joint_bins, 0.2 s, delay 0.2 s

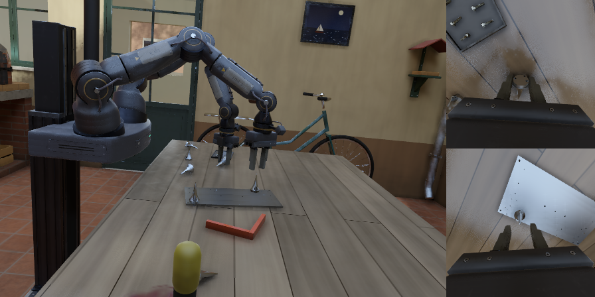R joints -32 74 -49 64 32 60 43, 601 -101 102, -2 -1 -100, -76 -65 2, 39. L joints 6 56 0 98 -41 31 -96, 480 215 19, 0 0 -100, 81 -59 0, 32. Torso joints 550. Base. Camera 498 -1214 415, -2 97 -23, 99 4 9

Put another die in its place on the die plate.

128 128 128 128 128 128 128 90 127 116 133 131 132 138 125 52 128 128 128 128
